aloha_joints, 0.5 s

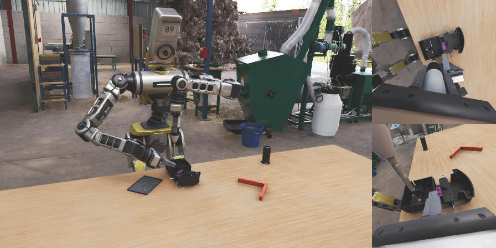R joints 33 39 -49 92 -74 57 -72, 428 -53 71, 0 88 -47, 100 1 0, 0. L joints 89 13 -80 99 -89 96 -32, 385 -26 226, 0 -6 -100, 89 -46 3, 36. Torso joints 392. Base. Camera 1658 -474 643, -89 35 -28, 36 93 3
[1.560, 0.224, -1.401, 1.729, -1.558, 1.675, -0.551, 0.33, 0.570, 0.685, -0.857, 1.604, -1.288, 0.991, -1.260, 0.00, 0.392, 0.000, 0.000, 0.000]

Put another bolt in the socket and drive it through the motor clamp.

[1.496, 0.370, -1.306, 1.769, -1.551, 1.557, -1.338, 0.24, 0.745, 0.776, -0.963, 1.735, -1.566, 1.129, -1.339, 0.14, 0.393, 0.000, 0.000, 0.000]
